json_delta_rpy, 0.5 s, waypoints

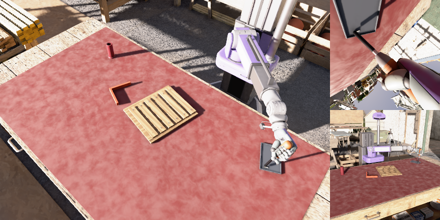R 726 527 158, 100 7 -6, -9 92 -38, 0, tips 36 65 102, 19 31 73, 5 29 74, -8 26 68, -20 28 67. Base. Camera 1391 502 1092, -48 -41 -77, -64 77 0

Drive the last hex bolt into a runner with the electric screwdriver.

{"arm": {"position": {"x": 1.4, "y": 1.8, "z": -3.0}, "rotation": {"roll": 0.0, "pitch": 0.3, "yaw": 0.0}, "thumb": {"thumb_x": -1.6, "thumb_y": 2.8, "thumb_z": -1.6}, "index": {"index_x": 0.1, "index_y": -1.0, "index_z": -6.9}, "middle": {"middle_x": -0.2, "middle_y": -0.2, "middle_z": -2.7}, "ring": {"ring_x": -0.1, "ring_y": 1.7, "ring_z": -11.0}, "little": {"little_x": 2.3, "little_y": 0.9, "little_z": -14.5}}, "base": {"forward": 0.1, "left": 0.1, "turn_left": 0.0}}
